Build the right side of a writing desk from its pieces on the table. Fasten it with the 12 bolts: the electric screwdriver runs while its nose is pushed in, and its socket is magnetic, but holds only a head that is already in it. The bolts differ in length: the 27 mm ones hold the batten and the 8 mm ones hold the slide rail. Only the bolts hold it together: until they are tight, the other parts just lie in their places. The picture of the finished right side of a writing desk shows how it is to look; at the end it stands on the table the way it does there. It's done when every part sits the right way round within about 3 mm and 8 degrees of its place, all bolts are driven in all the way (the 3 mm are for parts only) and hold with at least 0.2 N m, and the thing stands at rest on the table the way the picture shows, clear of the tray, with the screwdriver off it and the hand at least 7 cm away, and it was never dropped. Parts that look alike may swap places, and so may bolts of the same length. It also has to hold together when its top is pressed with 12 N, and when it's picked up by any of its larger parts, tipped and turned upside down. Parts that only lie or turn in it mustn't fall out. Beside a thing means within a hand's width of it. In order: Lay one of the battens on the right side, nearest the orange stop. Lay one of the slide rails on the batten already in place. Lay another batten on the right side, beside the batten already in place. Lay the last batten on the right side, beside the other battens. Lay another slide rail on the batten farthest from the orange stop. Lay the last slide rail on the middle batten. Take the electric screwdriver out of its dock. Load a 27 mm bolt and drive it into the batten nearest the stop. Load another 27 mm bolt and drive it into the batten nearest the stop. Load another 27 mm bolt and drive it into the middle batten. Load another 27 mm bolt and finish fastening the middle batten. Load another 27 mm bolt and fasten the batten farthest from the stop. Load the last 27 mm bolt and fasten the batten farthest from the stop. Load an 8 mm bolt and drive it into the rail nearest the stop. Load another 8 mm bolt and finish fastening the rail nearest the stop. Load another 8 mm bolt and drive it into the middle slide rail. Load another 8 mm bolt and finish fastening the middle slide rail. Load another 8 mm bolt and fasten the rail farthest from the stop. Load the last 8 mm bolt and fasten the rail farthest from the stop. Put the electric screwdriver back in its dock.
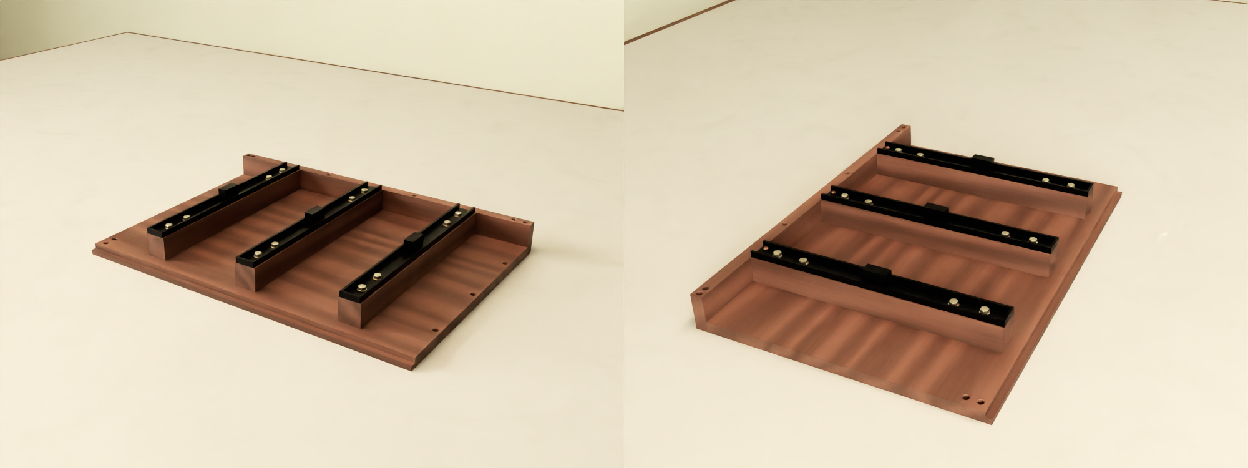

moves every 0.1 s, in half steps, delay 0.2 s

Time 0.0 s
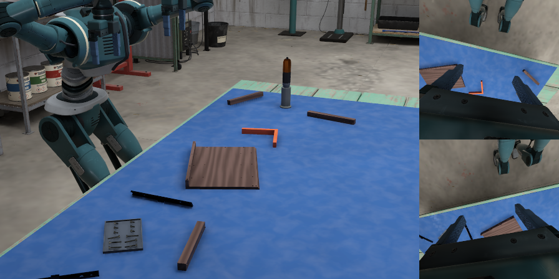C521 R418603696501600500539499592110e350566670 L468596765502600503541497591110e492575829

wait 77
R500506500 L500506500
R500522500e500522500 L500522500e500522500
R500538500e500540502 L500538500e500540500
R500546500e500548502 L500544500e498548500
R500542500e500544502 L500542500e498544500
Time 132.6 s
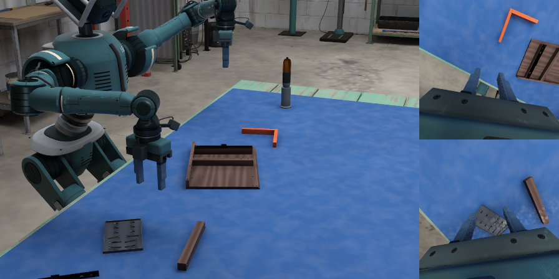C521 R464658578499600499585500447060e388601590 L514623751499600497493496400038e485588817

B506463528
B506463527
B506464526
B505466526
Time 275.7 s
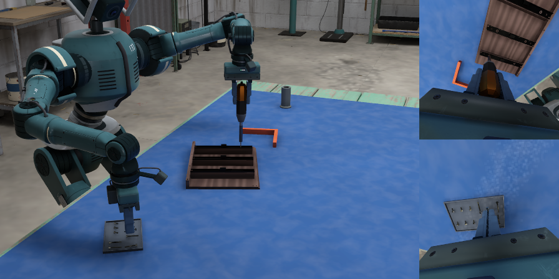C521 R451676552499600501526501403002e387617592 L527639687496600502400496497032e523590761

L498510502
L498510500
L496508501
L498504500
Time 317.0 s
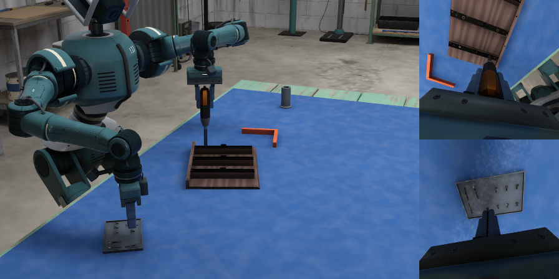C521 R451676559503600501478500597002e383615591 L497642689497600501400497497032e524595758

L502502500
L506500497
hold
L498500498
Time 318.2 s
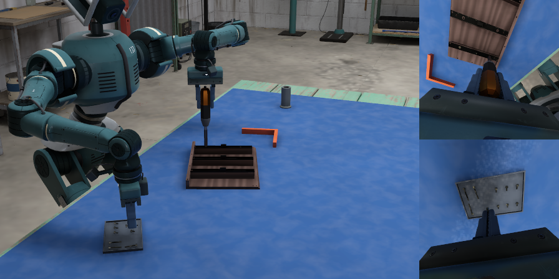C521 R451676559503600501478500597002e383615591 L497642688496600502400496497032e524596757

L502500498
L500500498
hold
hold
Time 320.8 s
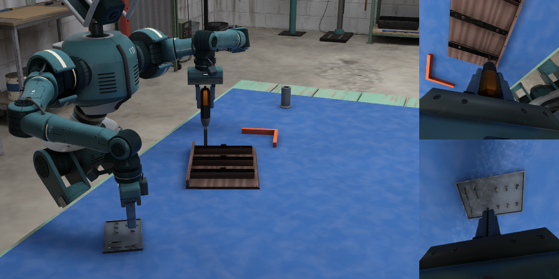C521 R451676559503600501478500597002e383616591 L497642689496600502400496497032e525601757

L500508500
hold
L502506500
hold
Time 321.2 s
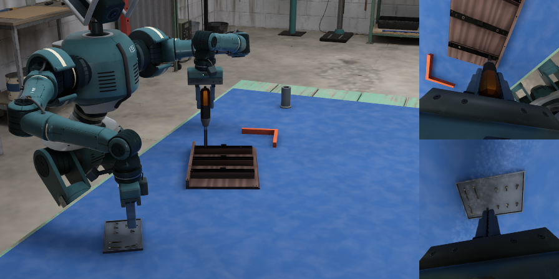C521 R451676559503600501478500597002e384615591 L497643689496600502400496497032e525605755

L500506502
hold
L500506500
L500506500
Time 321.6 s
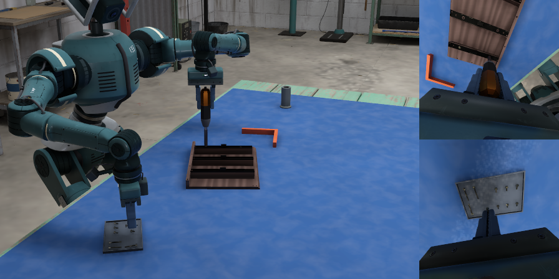C521 R451676559503600501478500597002e384615591 L498643689496600501400496497032e525606756

hold
L500508502
hold
L500506500
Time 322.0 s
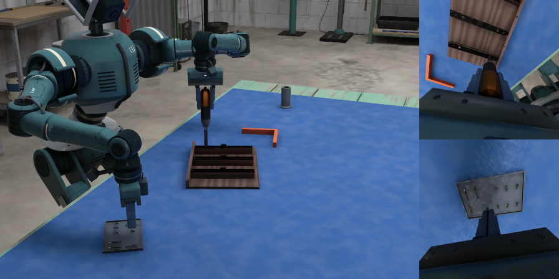C521 R451676559503600501478500597002e384615591 L498643689496600502400496497032e525606755

hold
hold
hold
Le501530494
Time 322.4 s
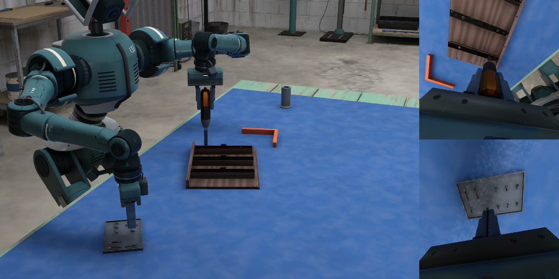C521 R451676559503600501478500597002e384615591 L498643689496600502400496497032e525606755

hold
L500506500
L500506502
L500510502
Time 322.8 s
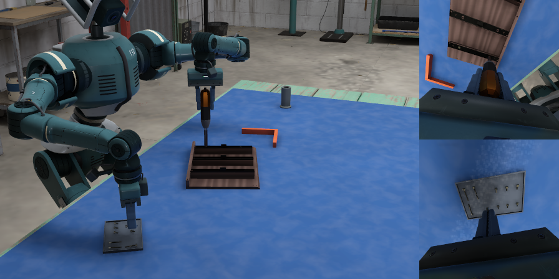C521 R451676559503600501478500597002e383617591 L498643689496600502400496497032e525609754

hold
L500510500
hold
hold
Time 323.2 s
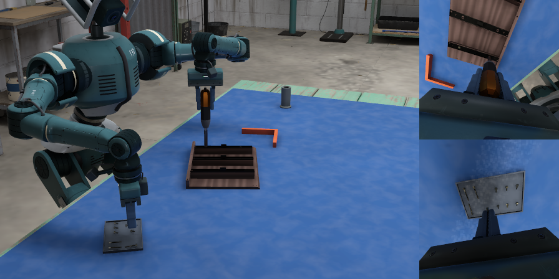C521 R451676559503600501478500597002e383617591 L498644689496600501400496497032e525609755

hold
L500510502
hold
L502510500
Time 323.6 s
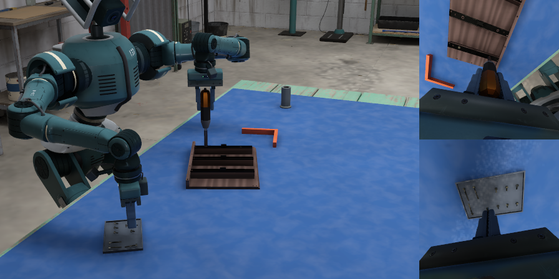C521 R451676559503600501478500597002e383617591 L497644689496600502400496497032e525610755

L502510500
hold
L500510502
hold
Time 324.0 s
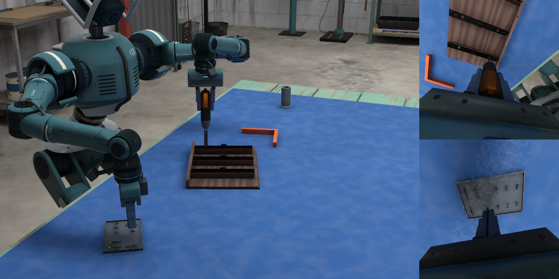C521 R451676559503600501478500597002e383617591 L498644689496600502400496497032e525610755

L500512500
hold
L500510500
hold
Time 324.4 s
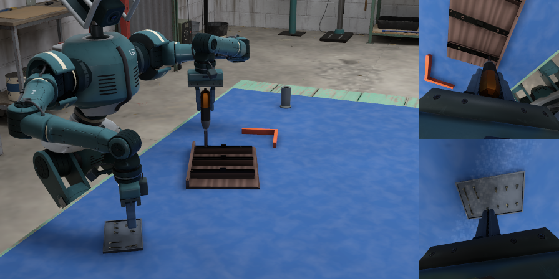C521 R451676559503600501478500597002e383617591 L498644689496600501400496497032e525610755

hold
hold
L502510502
hold
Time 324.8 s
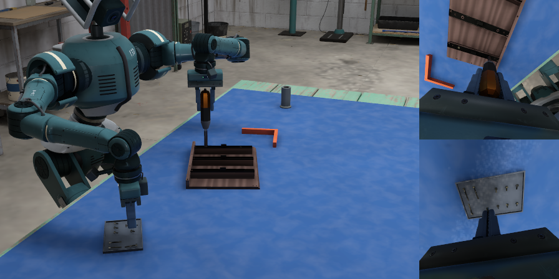C521 R451676559503600501478500597002e383617591 L497644689496600502400496497032e525610754

hold
L500510500
hold
L500512500
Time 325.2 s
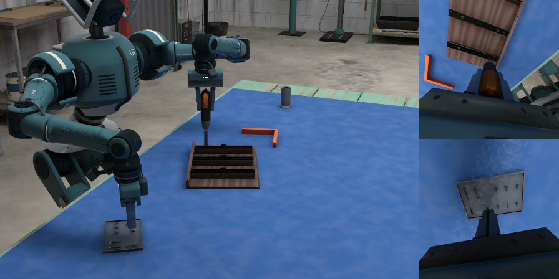C521 R451676559503600501478500597002e383617591 L498645689496600501400496497032e525610755

hold
hold
L500510502
hold
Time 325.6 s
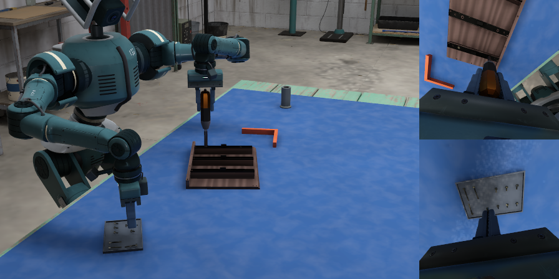C521 R451676559503600501478500597002e383617591 L497645689496600502400496497032e525610755

hold
L502510500
hold
L500510500
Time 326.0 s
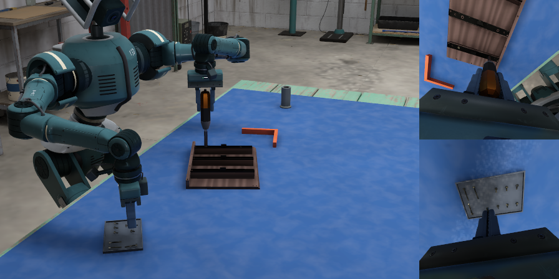C521 R451676559503600501478500597002e383617591 L497645689496600501400496497032e525610755

hold
L500510502
hold
hold
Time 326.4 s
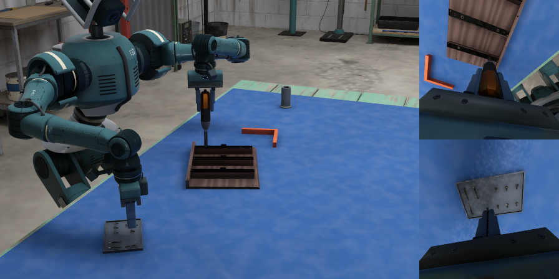C521 R451676559503600501478500597002e383617591 L497645689496600502400496496032e525610755

hold
Le499556484
Re502500500
Le499522496
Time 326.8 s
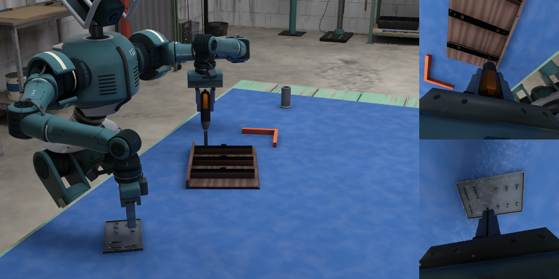C521 R451676559503600501478500597002e383617591 L497645689496600501400496497032e525610755

hold
hold
hold
hold
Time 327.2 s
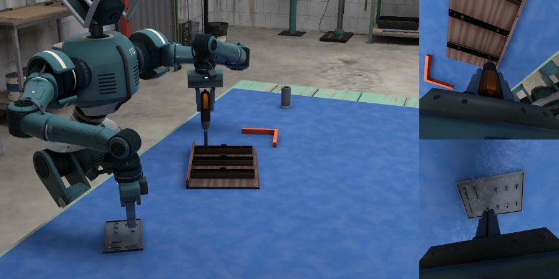C521 R451676559503600501478500597002e383616591 L497645689496600501400496497032e525617753

R500500502500498500500
R503498504500488498500
R504498510501476494500 L502506500e501490506
R507496517502458487500e477506498 L508504501503500504500
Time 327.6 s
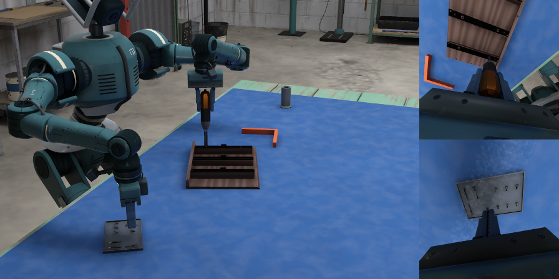C521 R451676560503600501477500597002e383616591 L498645689496600501400496497032e525617753

R511494527503438481500 L514502500502500510500e501488518
R514494534502424479500e467510500 L524502500501502520500e501482528
R515488538502418475500 L533504500501500526500e502484532
R512494536498416474500 L536510500501500530500e501496526
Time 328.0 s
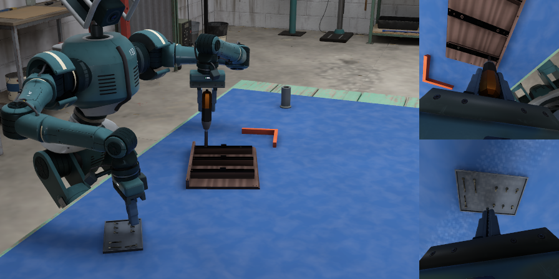C521 R452676563511599504448502585002e379616591 L499645688492600502400492497032e525615754

R514488536495416468500 L536508498501502530500e499494516
R513490538490416467500e468514502 L530508499500500524500
R512490536486418466500 L522506500501500518500e501504504
R512490536484418466500 L516494499
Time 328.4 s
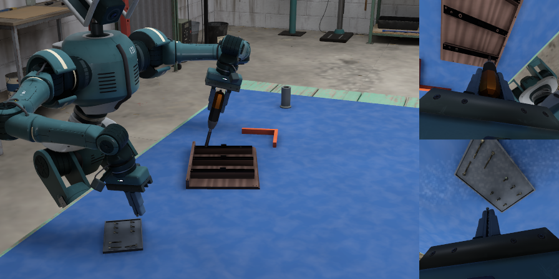C521 R455673571526596514409519538002e372617591 L507645688469595503405469497032e526613759

R513484538481420463500 L510480500500500500500
R511488539477424461500 L505470493498498500500e499478496
R513488538474424458500e472506505 L501468480496494503500e498468490
R512488536470426456500 L489468459495490505500
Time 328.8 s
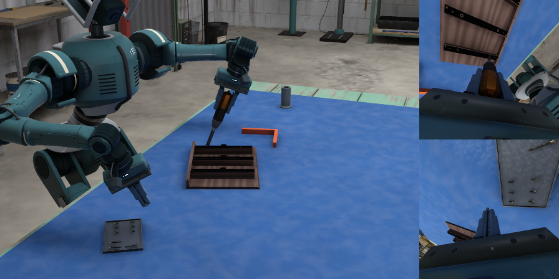C521 R458670579540589522414545476002e365621592 L510644688461592503408462497032e526613759

R512486534468430455500 L476472441491484506500
R512490536466432455500 L466476423487480506500
R513488538461432452500 L460476412485476507500
R511488539459436450500 L460478408485474509500
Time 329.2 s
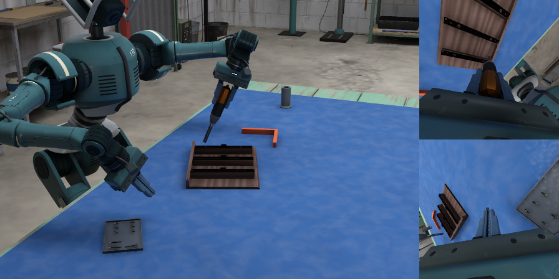C521 R461668586553579529459555427002e359623593 L508638680459591496409459491032e525608754

R510486537459440450500 L462480409487474508500
R512486536455442449500 L460480408485474509500
R513486538452446447500 L457476406485476509500
R510484535459454450500 L458476410485476509500
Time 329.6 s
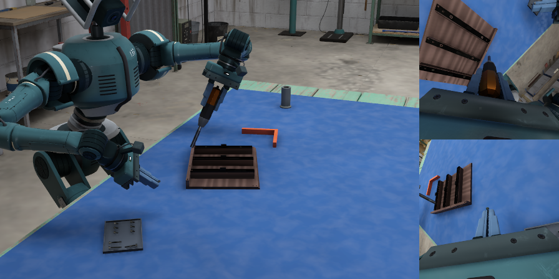C521 R465664595565567536517532407002e355625595 L499634660456587479415452479032e524607743

R507484531464460458500 L458476410485474507500e484486452
R508486523475472472500 L463478417487478506500
R507488515485486484500 L469484428489482506500
R506490509493494493500 L477494449491486506500
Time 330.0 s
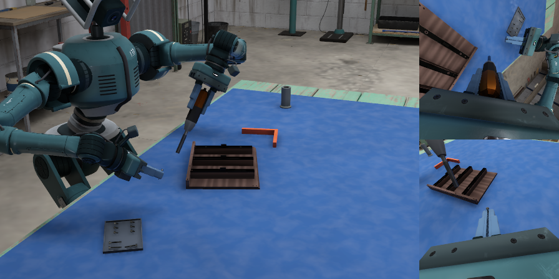C521 R467661603574554541554489417002e352628596 L489629640456582462423444469032e520605732

R503494506 L486498468494492503500
L493502483
L497502492
hold
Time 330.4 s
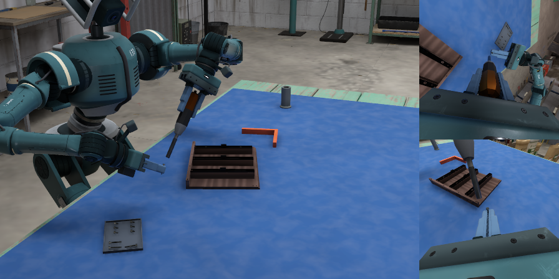C521 R468658605575551542558479422002e353629596 L484628628458577453429440465032e517605724

L500500502498500500500
hold
hold
hold
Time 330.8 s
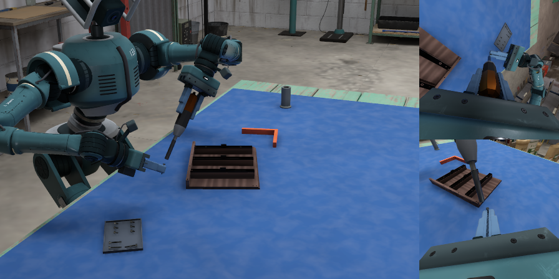C521 R468658605575551542558479422002e353629596 L483628627458577452429439465032e517605724

hold
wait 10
L499498496495508495500
L500500490487526484500
L500502488477544474500
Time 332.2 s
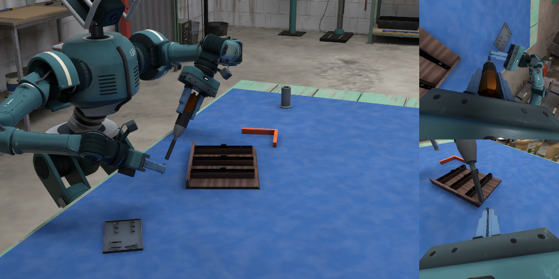C521 R468659605575551542558479422002e353629596 L483628627458577452428440466032e517605724

L498504488471556464500
L498506490471558464500
L495506493476550470500
L495504495482534479500
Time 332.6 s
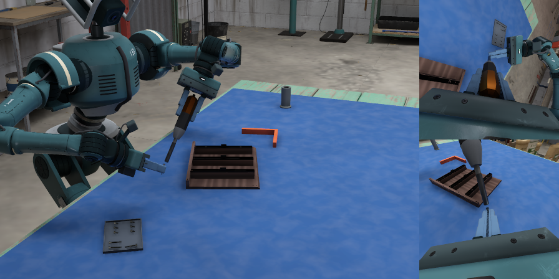C521 R468659605575551542558479422002e353629596 L484629624459578453411455504032e516607721

L495500497490516490500
R500498502 L496500499500498502500
L493498497508482513500
R500496502 L495498497516464522500
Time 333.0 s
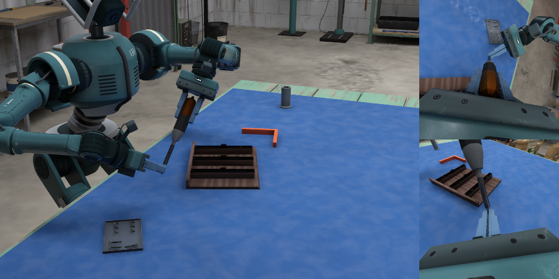C521 R468659605575552542558479421002e353629596 L483630623459579454409468527032e515608720

L498498498524448532500
L500498498529438540500
L502498500530438542500
L500498500530434542500
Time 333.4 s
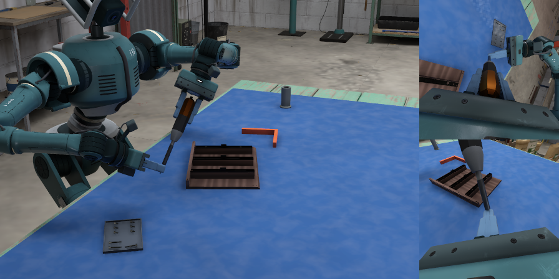C521 R468658605575552542558479422000e353628596 L482630623459578453414449492032e515607720

R500500500 L500498502532430543500
L502498502534430543500
L502498500534430543500
L500498500526446532500
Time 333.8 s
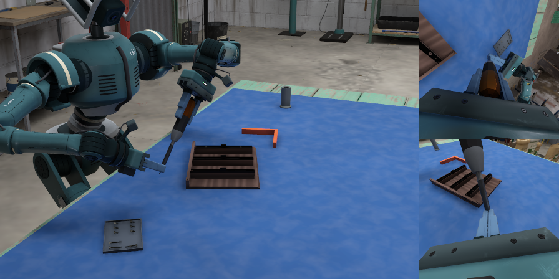C521 R468658605575551542559479422000e353628596 L482630623458576451451435441031e515605721

L500498500513474514500
L500498500503494504500
hold
hold
